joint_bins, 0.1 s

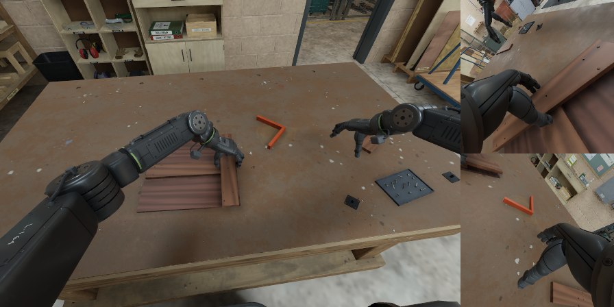R joints 88 76 -105 87 100 -36 -15, 542 -431 103, 0 0 -100, 94 35 0, 81, tips 13 -10 103, 18 89 104, 3 90 105, -11 90 102, -24 88 86. L joints 65 8 -76 53 95 -61 -60, 562 -56 31, 0 0 -100, 6 100 0, 57, tips 13 -4 105, 20 -74 106, 5 -72 105, -9 -34 56, -18 -33 50. Torso joints 680. Base. Camera 131 -12 587, 65 -8 -76, -12 -99 0

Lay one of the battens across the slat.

128 128 128 128 128 128 128 255 128 128 128 128 128 128 128 128 128 128 128 128 128 128 128 128 128 128 128 128 128 128 156 128 127 128 128 129 128 128 129 128 128 128 128 128 128 128 128 128 128 128
